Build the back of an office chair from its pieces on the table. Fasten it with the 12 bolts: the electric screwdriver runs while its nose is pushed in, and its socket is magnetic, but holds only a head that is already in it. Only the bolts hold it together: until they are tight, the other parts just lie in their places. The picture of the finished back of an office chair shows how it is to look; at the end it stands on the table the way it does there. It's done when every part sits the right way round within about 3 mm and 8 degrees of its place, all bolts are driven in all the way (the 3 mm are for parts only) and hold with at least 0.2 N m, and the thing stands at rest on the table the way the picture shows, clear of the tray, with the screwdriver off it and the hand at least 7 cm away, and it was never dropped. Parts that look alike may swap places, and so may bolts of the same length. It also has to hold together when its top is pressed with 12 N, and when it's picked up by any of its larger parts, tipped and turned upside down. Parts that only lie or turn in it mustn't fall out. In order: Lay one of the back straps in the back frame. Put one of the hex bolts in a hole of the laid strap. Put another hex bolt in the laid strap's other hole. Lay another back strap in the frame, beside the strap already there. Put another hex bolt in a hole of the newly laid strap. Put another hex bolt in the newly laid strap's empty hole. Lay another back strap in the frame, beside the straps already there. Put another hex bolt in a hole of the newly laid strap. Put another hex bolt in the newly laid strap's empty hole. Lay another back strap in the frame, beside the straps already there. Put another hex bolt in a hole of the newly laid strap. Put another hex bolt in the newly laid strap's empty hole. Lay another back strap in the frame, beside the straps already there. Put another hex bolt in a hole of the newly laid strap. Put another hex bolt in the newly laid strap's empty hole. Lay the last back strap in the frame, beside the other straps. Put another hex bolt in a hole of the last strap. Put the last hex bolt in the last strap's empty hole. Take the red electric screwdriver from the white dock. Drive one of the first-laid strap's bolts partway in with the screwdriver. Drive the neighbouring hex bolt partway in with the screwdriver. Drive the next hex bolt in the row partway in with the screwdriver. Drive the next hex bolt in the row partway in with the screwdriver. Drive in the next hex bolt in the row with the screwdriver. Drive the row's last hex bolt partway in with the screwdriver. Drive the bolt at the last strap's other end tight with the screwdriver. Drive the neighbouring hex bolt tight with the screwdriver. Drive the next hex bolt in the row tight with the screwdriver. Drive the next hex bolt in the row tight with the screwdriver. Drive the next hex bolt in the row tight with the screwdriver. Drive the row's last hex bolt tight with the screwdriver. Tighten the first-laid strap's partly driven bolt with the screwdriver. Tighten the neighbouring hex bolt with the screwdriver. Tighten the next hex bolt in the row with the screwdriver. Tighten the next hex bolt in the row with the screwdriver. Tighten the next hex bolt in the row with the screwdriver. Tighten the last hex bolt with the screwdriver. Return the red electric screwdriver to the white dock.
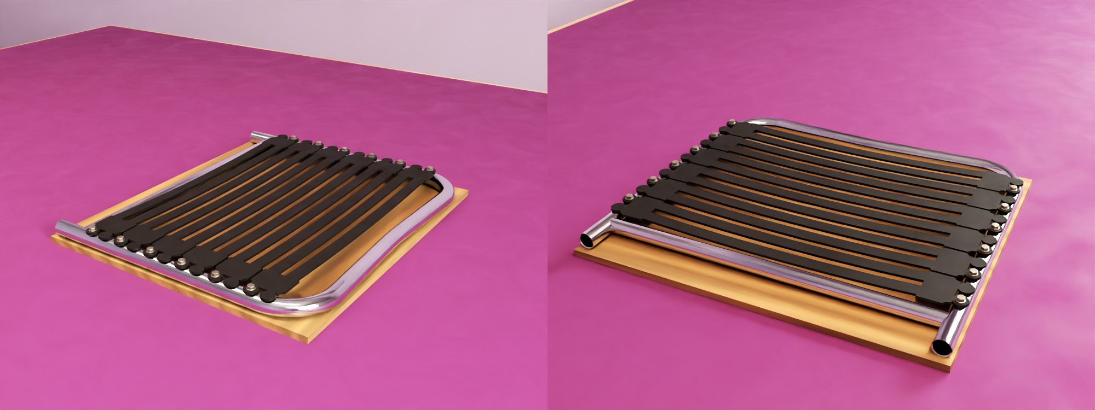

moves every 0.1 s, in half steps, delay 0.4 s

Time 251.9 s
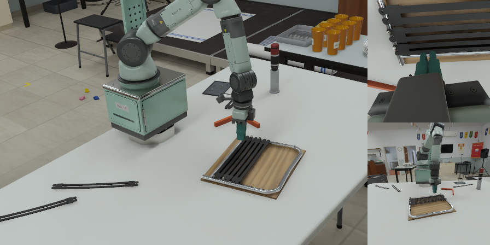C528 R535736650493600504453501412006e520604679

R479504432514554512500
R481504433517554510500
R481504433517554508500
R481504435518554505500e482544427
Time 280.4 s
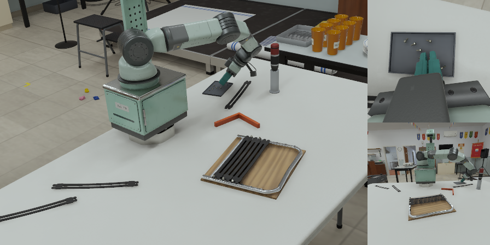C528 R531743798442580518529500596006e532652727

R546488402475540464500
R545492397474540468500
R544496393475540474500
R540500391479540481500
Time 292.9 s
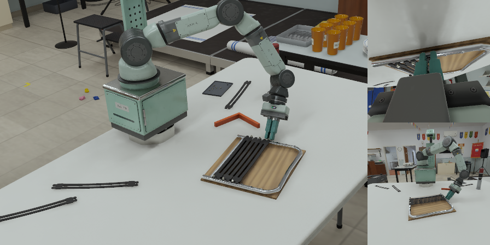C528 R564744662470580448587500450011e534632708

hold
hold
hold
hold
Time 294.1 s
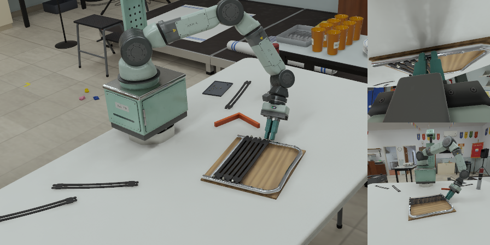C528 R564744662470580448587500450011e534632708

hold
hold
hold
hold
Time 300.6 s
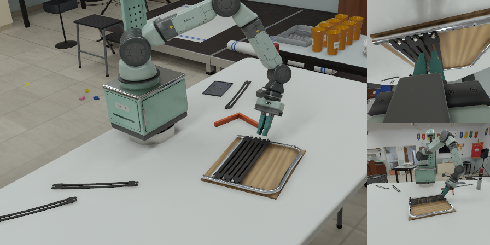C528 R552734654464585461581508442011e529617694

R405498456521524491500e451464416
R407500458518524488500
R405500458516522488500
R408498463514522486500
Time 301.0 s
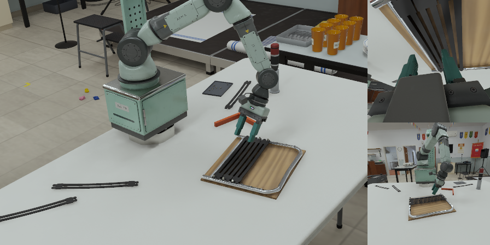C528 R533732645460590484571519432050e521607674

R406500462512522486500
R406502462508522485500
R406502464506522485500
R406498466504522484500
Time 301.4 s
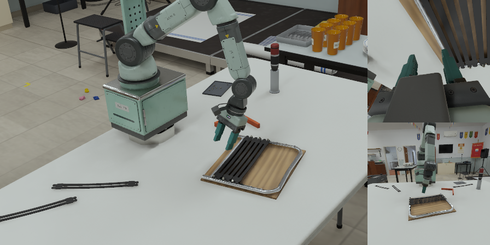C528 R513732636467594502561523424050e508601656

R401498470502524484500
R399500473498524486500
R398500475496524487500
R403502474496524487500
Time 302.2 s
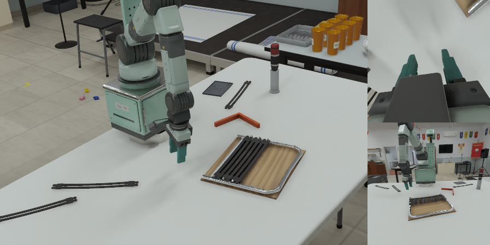C528 R472732623492599514537516408050e467594631

R399490484490526497500
R395490485490528501500
R401490486492526503500
R415494490493522503500
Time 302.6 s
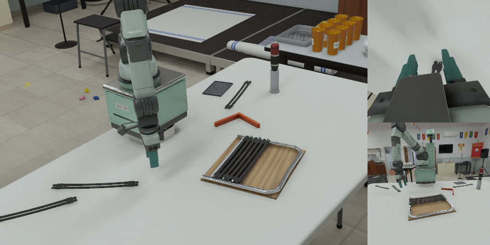C528 R451731618500600509521509403050e445592629

R432498492495516503500
R452498495496512501500
R472498496498508502500
R488498498
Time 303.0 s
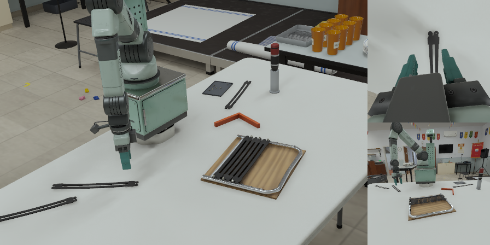C528 R430729615501600502501502400050e429591632

hold
hold
hold
hold
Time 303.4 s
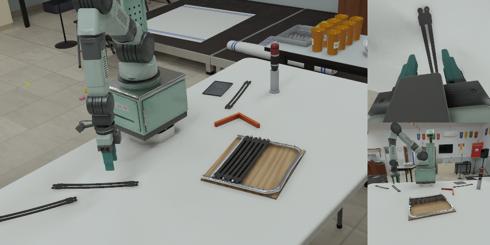C528 R421729614500600500494500400050e425591633

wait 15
R498502500500500500492
R492504501
R482510501
R469520502
R459528502
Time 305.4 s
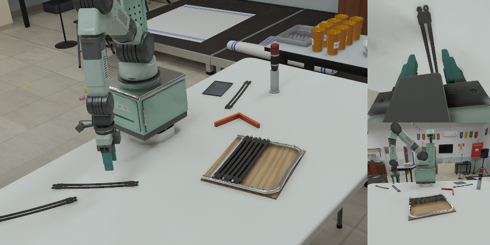C528 R421729614500600500494500400050e426591633

R449536503
R447540505500502500500
R453540505
R463536503
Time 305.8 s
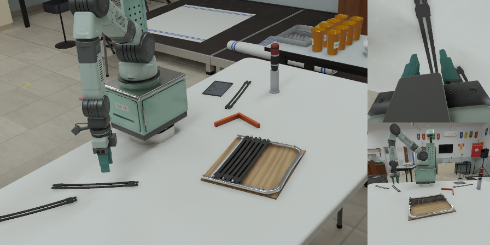C528 R416732614500600500494500400042e422593632

R477536503
R488534502
R496528499
R500522500
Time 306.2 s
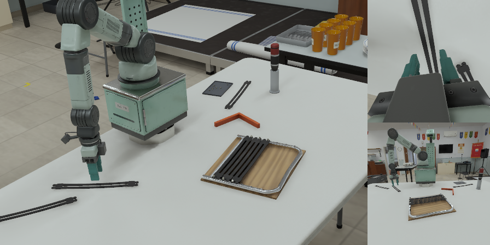C528 R406740615500600500493500400042e413600630

R500514500
R500510498
R500506498
hold
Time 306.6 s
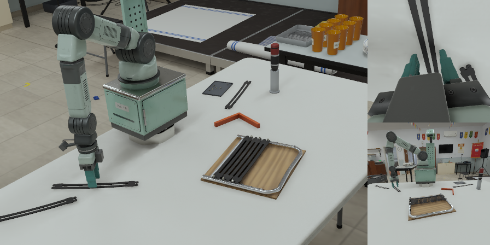C528 R404747615500600500493500400042e409607627

hold
hold
hold
hold
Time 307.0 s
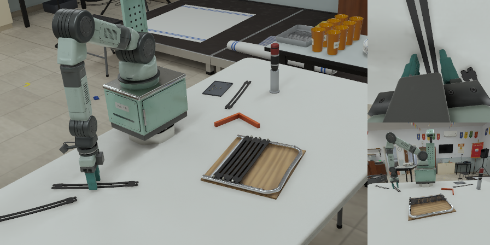C528 R404748615500600500493500400042e409609626

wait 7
R500502500
R500506500
R500510500
R500508500
hold
hold
hold
hold
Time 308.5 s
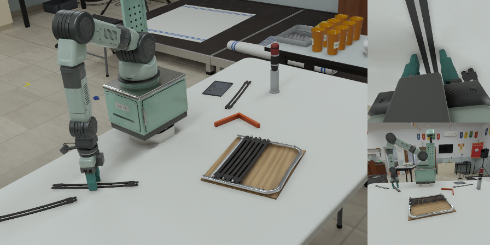C528 R404750615500600500493500400042e409610625

R500502500500500500480
hold
hold
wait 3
R500502500500500500493
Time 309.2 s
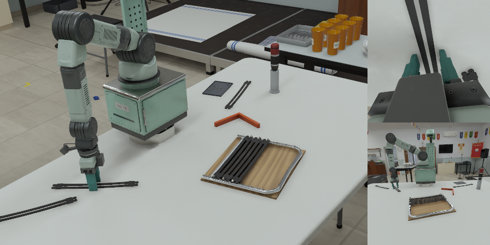C528 R404750615500600500493500400027e408610625

R500502500500500500504
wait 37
R500498500
R500492500
R504480499500502500500
R513468496500506500500
R527458492500512500500
R544450488500520500500
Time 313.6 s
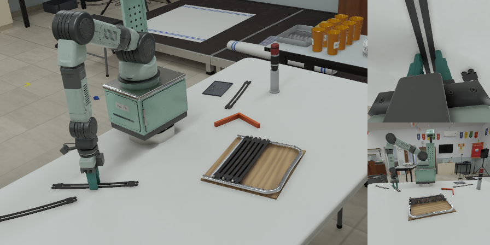C528 R404749615500600500493500400027e409609625

R561448486500528500500
R577454485500536500500
R587464482500540500500
R594474481500542498500
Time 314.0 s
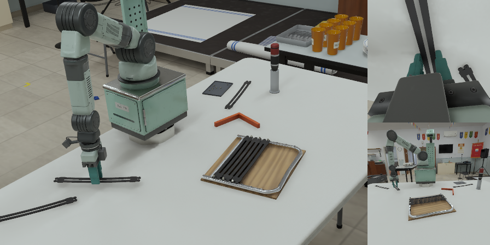C528 R409741613500600500484500401027e415602628

R598482482500544498500
R604490482500546500500
R605496485500546500500
R603500486500544500500
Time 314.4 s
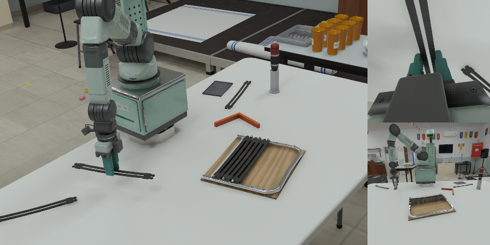C528 R427732610500600500457500410027e432594628

R603500488500542498500
R604500491500542498500
R604498493500544500500
R604498493500542500500e609510528
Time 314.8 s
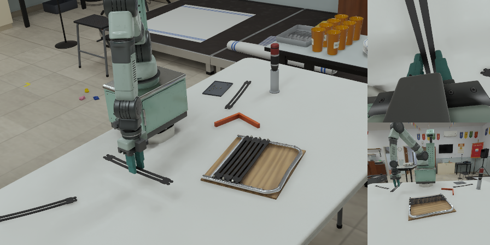C528 R449731607500600500430500429027e452594628

R606498495500542500500
R605500497500542500500
R605500501500542500500
R603498503500542500500
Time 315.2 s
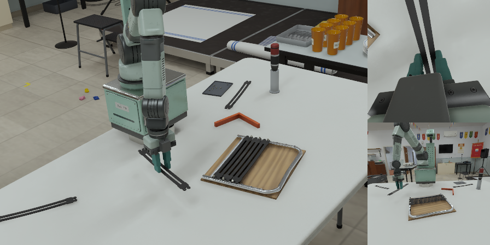C528 R468731605500600500413500451027e467595630

R602496505500542500500
R602494506498540500500
R604492509498542498500
R604492511500542498500
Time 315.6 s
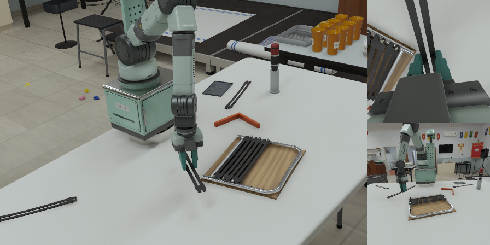C528 R490731605500600500402500480027e489598639

R601492514500542500500
R602490519500542500500
R590488519500538500500
R584490518500536500500
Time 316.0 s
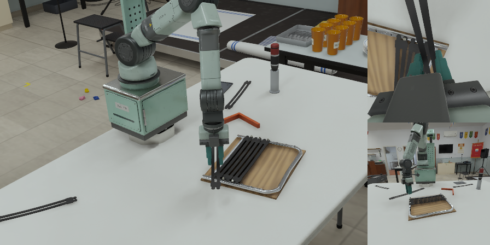C528 R512729606500600500401500510027e505602650

R567492514500528500500
R549496511500520498500
R527498506500510498500
R510500503500504500500
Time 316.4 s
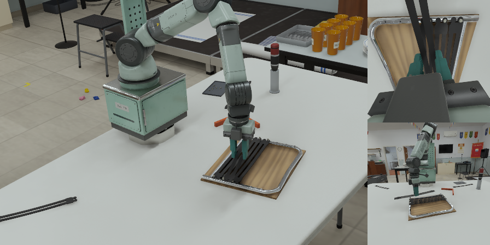C528 R534727610499600500409499542027e519609665

R502500500
hold
hold
hold
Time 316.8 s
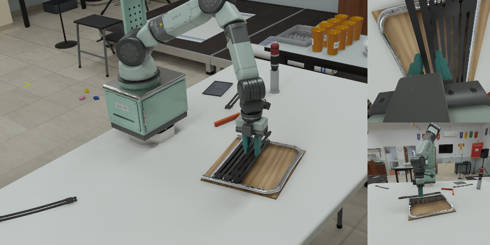C528 R541726612500600500413500550027e521611668

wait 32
R500502502
R503506507
R510514514
R517522523
R524530532
R527538538
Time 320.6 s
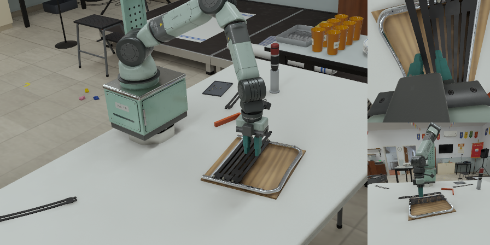C528 R541727612500600500413500550027e522612668

R529544540
R523540534
R515534524
R508528513
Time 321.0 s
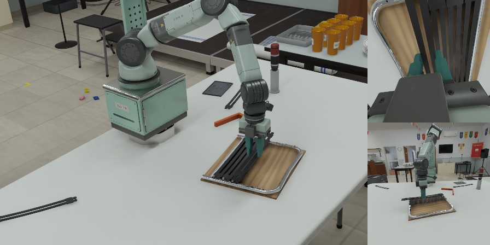C528 R545732618499600500413499550027e525615671

R505522507
R502512502
R500508500
hold
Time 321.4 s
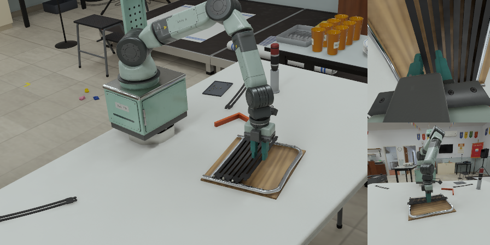C528 R549739624500600500413500550027e527619673

hold
hold
hold
hold
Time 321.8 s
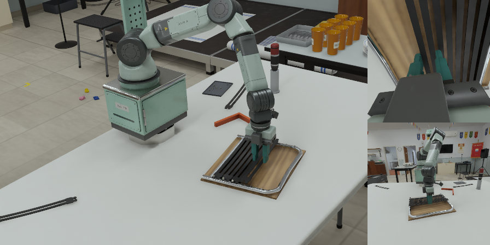C528 R550743625500600500413500550027e528622672

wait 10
R500502502
R500508502
R500512502
hold
R502502500
hold
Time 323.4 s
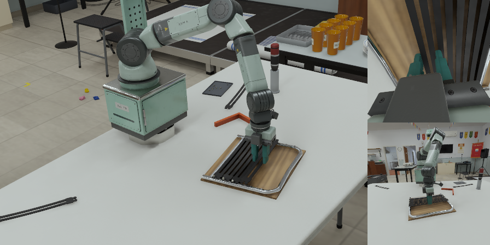C528 R550743625500600500413500550027e528622672

hold
hold
R500500500500500500514
R500500500500500500506
hold
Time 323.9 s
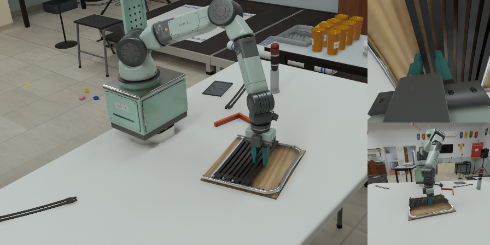C528 R550744625500600500413500550027e528623672

hold
hold
hold
hold
hold
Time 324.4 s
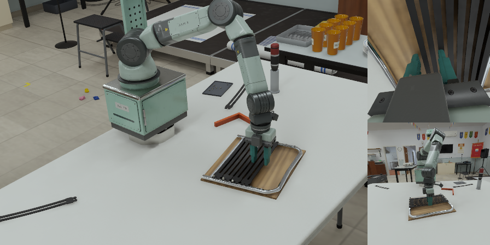C528 R550744625500600500413500550033e528623672

hold
hold
hold
hold
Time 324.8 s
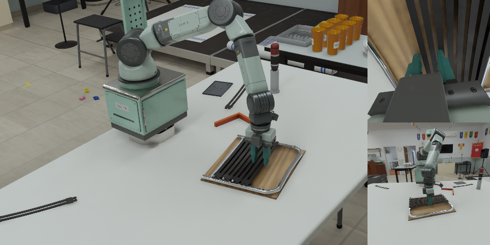C528 R550744625500600500413500550033e528623672

hold
hold
hold
hold
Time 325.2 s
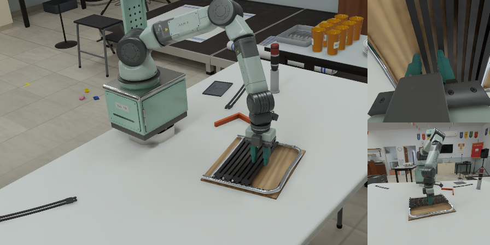C528 R550744625500600500413500550033e528623672

hold
hold
hold
hold
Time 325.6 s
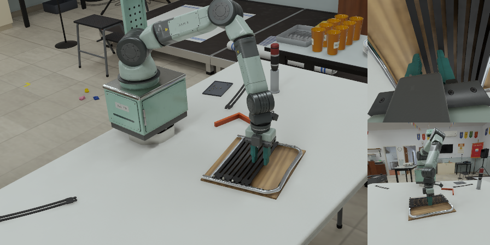C528 R550744625500600500413500550033e528623672

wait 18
R500494500
R500488502
R502482512498492502500
R505478525496484501500
R506476543492472503500
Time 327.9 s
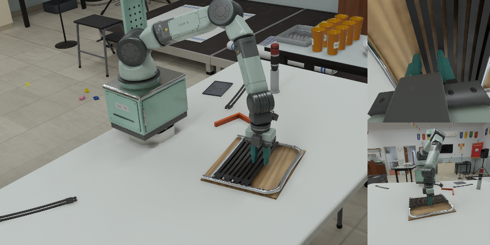C528 R550744625500600500413500550033e528623672

R508478556487462504477
R510484570485454504500
R513488581483448504500
R514492585484446502500
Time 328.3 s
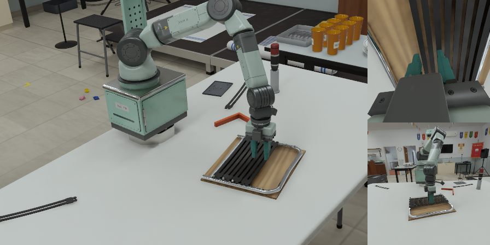C528 R551740630499600497408500540033e528618678

R516494589482444501500
R512494587482444499500
R510496586484446498500
R512496589484446496500
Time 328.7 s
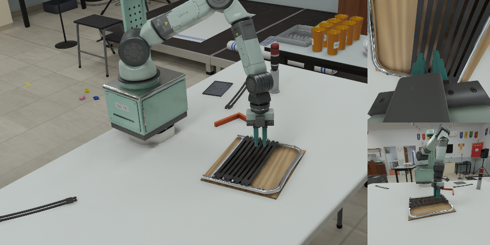C528 R553737644500599486400501509011e527613689

R511498591483446493500
R511496591485444492500
R511498591485444490500
R511498591488446488500
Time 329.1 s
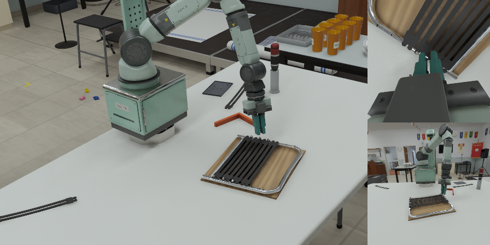C528 R556736665510596474407501464010e524607707

R511500594488446488500
R509498594490446486500
R506498598490444486500
R502498597492446485500
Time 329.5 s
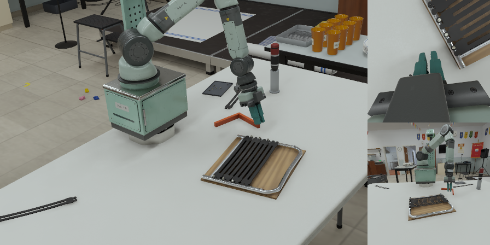C528 R558735682526592472426501433010e521605715

R498500599494446483500
R498498597496444483500
R498496601498444484500
R494496602500444486500
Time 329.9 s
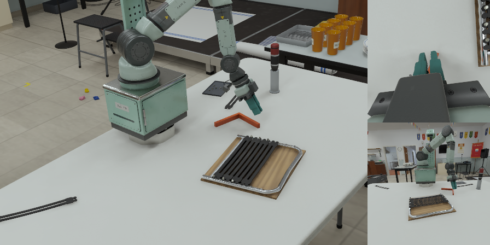C528 R560735702545587479458500409010e518604724

R490498602499444490500
R487498605501442492500e493506523
R485498607501442494500
R481500604500442498500
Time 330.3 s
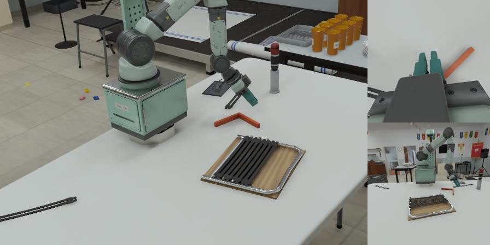C528 R559734723560580499497501400010e516606730

R479502604500442500500
R477500604502442500500
R475500604502442500500
R474504599500442500500
